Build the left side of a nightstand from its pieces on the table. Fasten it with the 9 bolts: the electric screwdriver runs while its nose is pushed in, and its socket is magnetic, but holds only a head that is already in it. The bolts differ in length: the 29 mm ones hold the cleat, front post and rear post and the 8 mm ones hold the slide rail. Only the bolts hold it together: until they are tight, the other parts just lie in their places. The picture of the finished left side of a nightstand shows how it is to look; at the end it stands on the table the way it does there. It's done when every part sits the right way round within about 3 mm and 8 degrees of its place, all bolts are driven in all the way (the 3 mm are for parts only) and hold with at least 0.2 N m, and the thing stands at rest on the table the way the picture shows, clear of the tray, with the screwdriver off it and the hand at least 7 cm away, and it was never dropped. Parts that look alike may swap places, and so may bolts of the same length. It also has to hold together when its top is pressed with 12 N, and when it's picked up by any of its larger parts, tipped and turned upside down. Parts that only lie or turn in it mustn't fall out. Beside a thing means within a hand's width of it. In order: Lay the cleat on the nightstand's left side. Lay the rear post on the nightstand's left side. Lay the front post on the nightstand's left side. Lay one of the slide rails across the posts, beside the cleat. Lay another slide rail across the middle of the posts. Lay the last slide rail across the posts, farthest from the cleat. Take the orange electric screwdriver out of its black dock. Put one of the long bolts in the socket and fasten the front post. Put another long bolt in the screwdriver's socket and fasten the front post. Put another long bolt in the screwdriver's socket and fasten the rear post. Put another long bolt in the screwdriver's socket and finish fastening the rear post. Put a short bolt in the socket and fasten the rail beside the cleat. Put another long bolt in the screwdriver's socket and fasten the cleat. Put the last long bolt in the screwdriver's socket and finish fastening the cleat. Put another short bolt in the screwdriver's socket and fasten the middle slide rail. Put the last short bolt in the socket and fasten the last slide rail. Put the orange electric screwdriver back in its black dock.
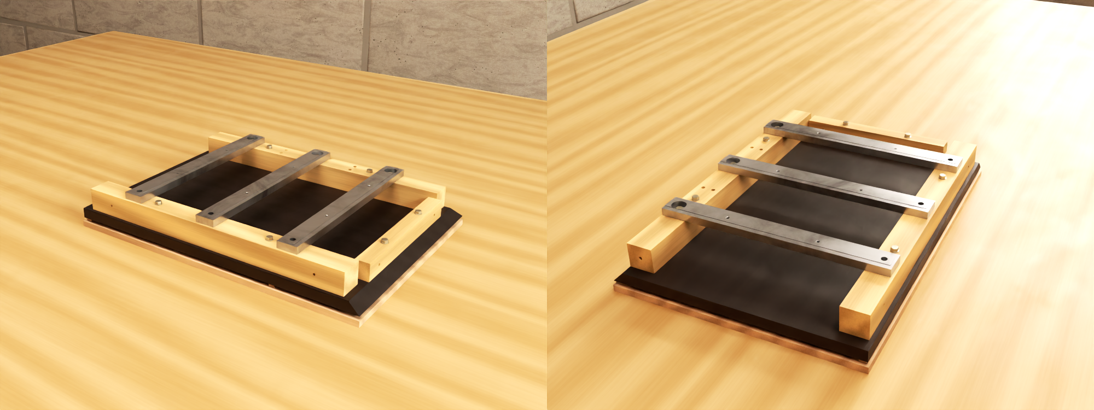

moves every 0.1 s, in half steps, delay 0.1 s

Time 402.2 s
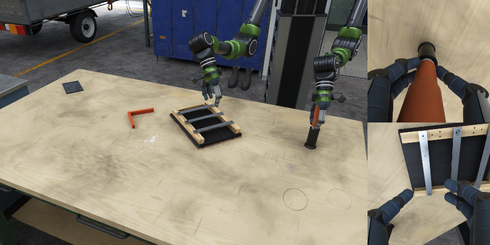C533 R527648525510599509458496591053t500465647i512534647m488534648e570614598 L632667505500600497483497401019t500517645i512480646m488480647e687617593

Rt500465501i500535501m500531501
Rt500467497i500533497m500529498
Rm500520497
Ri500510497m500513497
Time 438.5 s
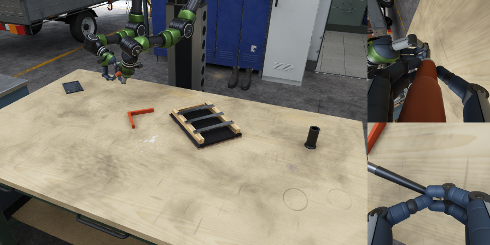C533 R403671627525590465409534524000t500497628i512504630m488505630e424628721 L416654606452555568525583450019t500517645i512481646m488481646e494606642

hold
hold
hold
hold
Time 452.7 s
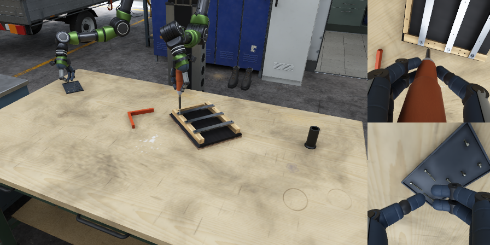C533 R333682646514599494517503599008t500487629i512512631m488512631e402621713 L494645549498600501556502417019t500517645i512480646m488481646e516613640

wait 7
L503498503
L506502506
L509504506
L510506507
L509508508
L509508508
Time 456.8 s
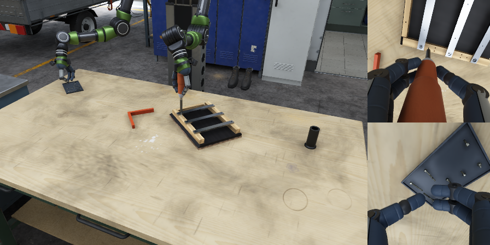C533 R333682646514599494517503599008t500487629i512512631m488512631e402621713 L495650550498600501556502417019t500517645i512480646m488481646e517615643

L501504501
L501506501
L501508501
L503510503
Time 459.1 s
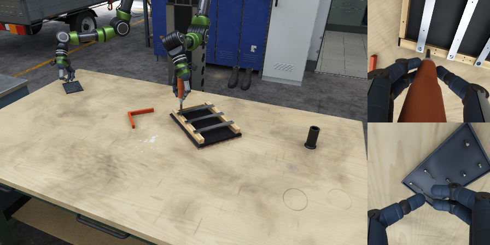C533 R333682646514599494517503599008t500487629i512512631m488512631e402621713 L495656550498600501556502417019t500517645i512480646m488481646e517615644

L504508501
L504512501
L501518501
L501520501
L501520501
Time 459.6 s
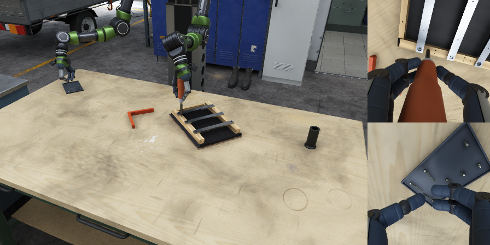C533 R333682646514599494517503599008t500487629i512512631m488512631e402621713 L495657550497600501556502417019t500517645i512480646m488481646e517615644

L503520503
L503524503m500518493
hold
L503526503t500478489i500517494
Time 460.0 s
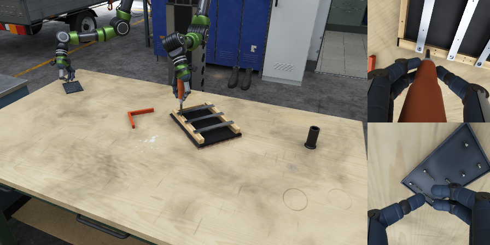C533 R333682647514599494517504599008t500487629i512512631m488512631e402621713 L495657550497600500556502417019t500517645i512480646m488481646e517615643

hold
L503526503t500478490
hold
Lt500479490
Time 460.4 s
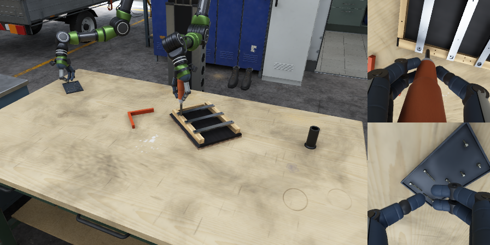C533 R333682646514599494517504599008t500487629i512512631m488512631e402621713 L495657550498600501556502417019t500517644i512480646m488481646e517615643

hold
hold
hold
hold
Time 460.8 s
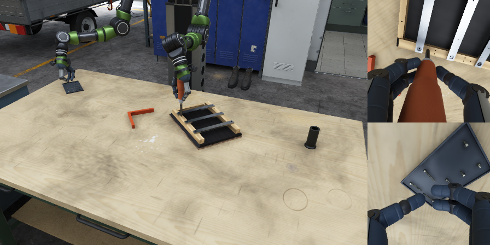C533 R333682646514599494517504599008t500487629i512512631m488512631e402621713 L495657550498600501556502417019t500517644i512480646m488481646e517615643

hold
L504526504
R500506500
R497516500
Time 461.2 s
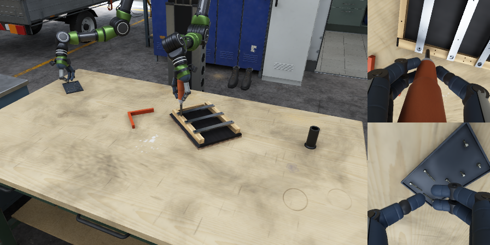C533 R333682646514599494517504599008t500487629i512512631m488512631e402621713 L495657550498600501556502417019t500517644i512480646m488481646e517615643

R493532499500502500500
R489544497
R489548497500504500500 L501526504
R493544499
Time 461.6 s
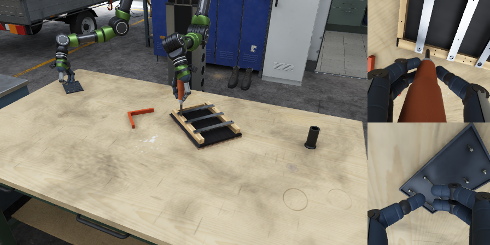C533 R332688646514599494518503598008t500487629i512512631m488512631e400620712 L495658550498600501556502417019t500517644i512480646m488481646e517615643

R496534499
R500522500 L504526504
R500512500
hold
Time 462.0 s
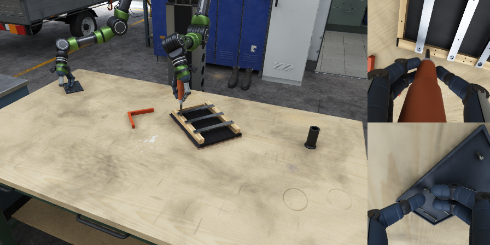C533 R331693646514599494519503598008t500487629i512512631m488512631e398619711 L495658550498600501556502417019t500517644i512480646m488481646e517615643

hold
hold
L504526504
hold
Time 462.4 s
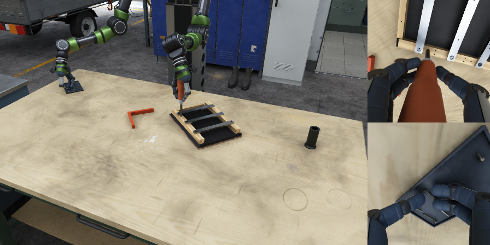C533 R331693646514599494519504598008t500487629i512512631m488512631e398619711 L495658550498600501556502417019t500517644i512480646m488481646e517615643

hold
hold
R504500499 L501526504
R504502499
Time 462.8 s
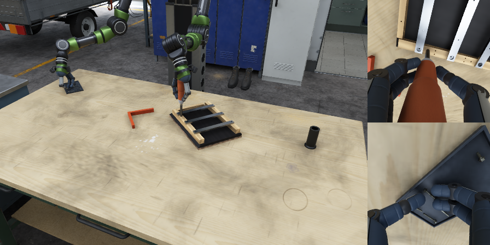C533 R331693646514599494519504598008t500487629i512512631m488512631e398619711 L495658550497600501556502417019t500517644i512480646m488481646e517615643

hold
R501504499 L504526504
hold
R501502499
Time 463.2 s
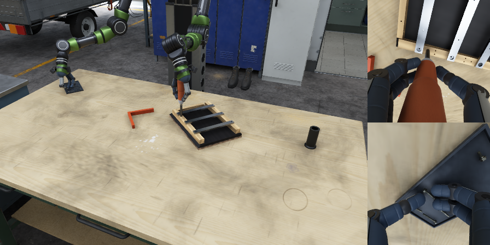C533 R331694646514599494519504598008t500487629i512511631m488512631e398619711 L495658550498600500556502417019t500517644i512480646m488481646e517615643

R501504499
R501506499 L503526503
R501498499
L501526504
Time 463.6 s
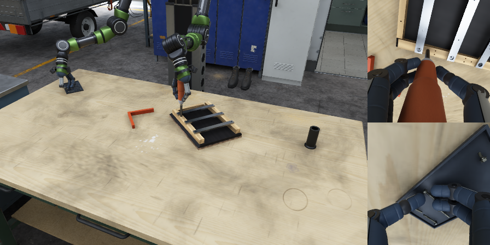C533 R331694646514599494519504598008t500487629i512511630m488512630e398619711 L495658550497600500556502417019t500517644i512480646m488481646e517615643

Rm500500501
hold
hold
hold
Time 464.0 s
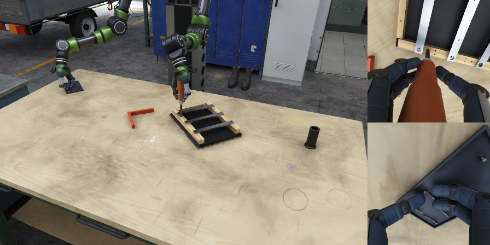C533 R331694646514599494519504598008t500487629i512512631m488511631e398619711 L495658550498600501556502417019t500517644i512480646m488481646e517615643

L504526504
R503500500
hold
R503502500 L504528504
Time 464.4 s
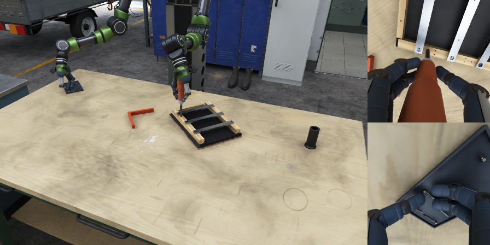C533 R331694646514599494519504598008t500487629i512512631m488511631e398619711 L495659550498600500556502417019t500517644i512480646m488481646e517615643

R501504499
Rt500505500i500495500m500495500
hold
Rt500505500i500495500m500495500
R503502497t500505500i500496500m500496500
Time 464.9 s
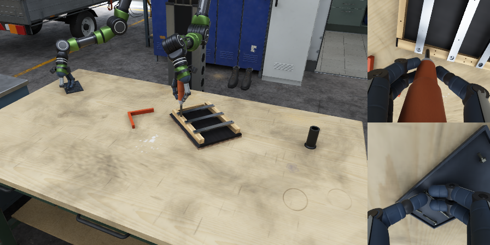C533 R331694646514599494519504598000t500491629i512507630m488506630e398619711 L495659550497600500556502417019t500516644i512480646m488481646e517615643

Rt500502499i500499500m500499500
Rt500503498i500498499m500499499
hold
Rt500503498i500498499m500498499
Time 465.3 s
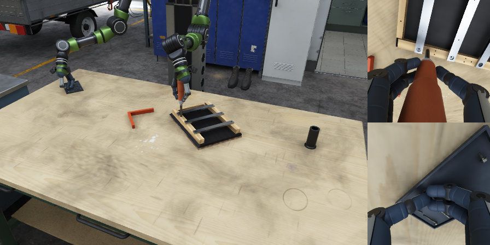C533 R331694646514599494519504598000t500494628i512505629m488505629e398619711 L495659550498600500556502417019t500516644i512480646m488481646e517615643

Ri500498500m500498500
hold
Rt500503499
Ri500497499m500497499
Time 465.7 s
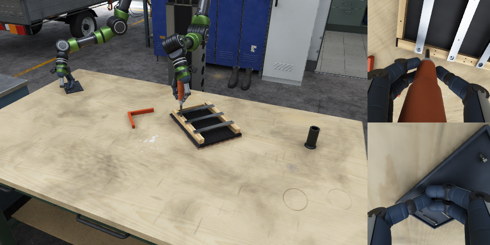C533 R331694646514599494519504598000t500495628i512504630m488504629e398619711 L495659550498600500556502417019t500516644i512480646m488481646e517615643

hold
Rt500503498
R503500500 L503526506
R503498500 L503518506
R503494500 L503510506
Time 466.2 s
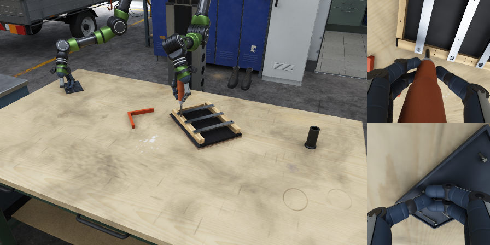C533 R331694646514599494519504598000t500495628i512504630m488503629e398619711 L495659550498600500556502417019t500517644i512480646m488481646e517615643

R501490499 L504502504
R503484500 L504494504
R503478500 L504486504
R507472501t500501500i500499500m500499500 L503478506
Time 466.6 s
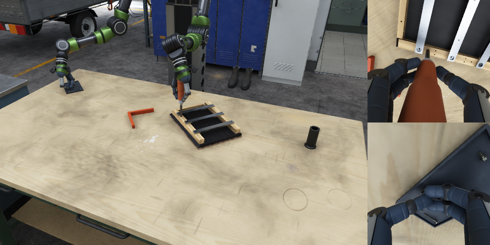C533 R331693646514599494519503598000t500496627i512503630m488503629e399620712 L495658550498600501556502417019t500517644i512480646m488481646e517615644

R513466499 L503472503
R518460499 L501460501
R521458498i500499499m500498499 L501452501
R521460498 L503452503
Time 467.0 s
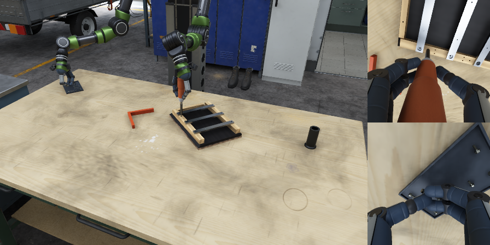C533 R332687646513599494519503598000t500495628i512503630m488504630e401621713 L495654550498600501556502417019t500517644i512480646m488481646e517615643

R520468497 L501452501
R517474497 L501458501
R510482499 L501470501
hold
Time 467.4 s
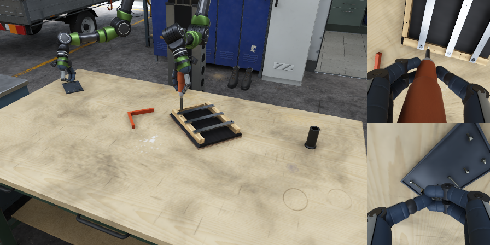C533 R335682645513599494519503598000t500495628i512503630m488504630e404622713 L496647550498600501556502417019t500517644i512480646m488481646e517614642

R504496501
hold
hold
hold
hold
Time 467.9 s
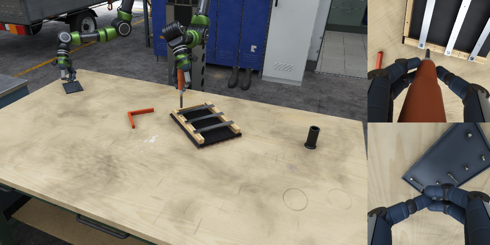C533 R336682645514599494519503598000t500495628i512503630m488504630e404622713 L496646550498600501556502417019t500517644i512480646m488481646e517614642

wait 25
L501496501
hold
hold
hold
hold
hold
hold
hold
hold
hold
hold
hold
hold
hold
L503498500501500501500
R506496500499496501500 L494498506503500503500
R514494497497492503500 L482498513507500504500
R528492491494482503500 L459498527513500507500
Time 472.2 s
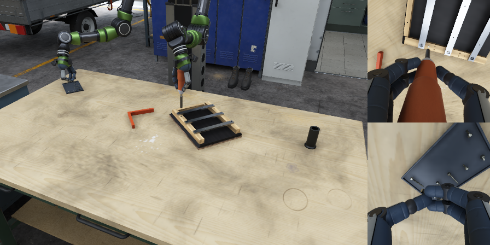C533 R336681645513599494518504598000t500495628i512503630m488504630e404622714 L495646550497600502556503417019t500517644i512480646m488481646e516614642

R542488486492474503500 L441498540518500513500
R554484480487466504500 L421498551524500515500
R564482476486460506500 L408498558528500520500
R571482474486456506500 L401500563531500523500
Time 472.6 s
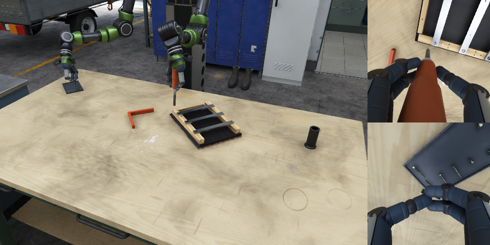C533 R342680642512599491504509600000t500495628i512503630m488504630e408624715 L485646556490599512556515418019t500517644i512480646m488481646e513612640

R572482473486456506500 L400502567531500523500
R572480473484454504500 L398502565534500522500
R571480474484456504500 L397500567533500521500
R571478474483454506500 L397502564534500522500
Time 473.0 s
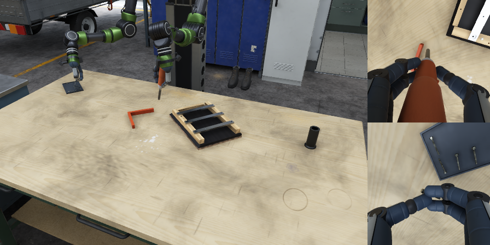C533 R354677638512598486479516596000t500495628i512503630m488504630e412625716 L468647567479593529553536423019t500517644i512480646m488481646e508610639

R571480474483454506500 L397502567531500523500
R571482474484454504500 L398502565533500524500
R571482474484456504500 L398504565533500524500
R572484476484456504500 L397504564534500522500
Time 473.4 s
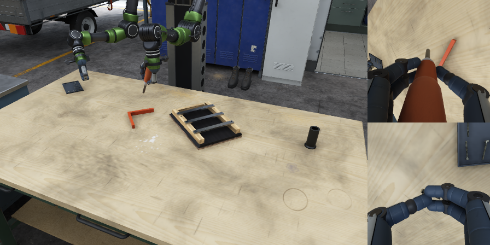C533 R365674633513597481455523586000t500495628i512503630m488504630e415626717 L451647578468584545547555431019t500517644i512480646m488481646e504607638

R573484477483456506500 L396502565533500521500
R575488481483456506500 L397502567531500523500
R578490484483456506500 L398502565531500523500
R581494490482456504500 L407504563528500520500
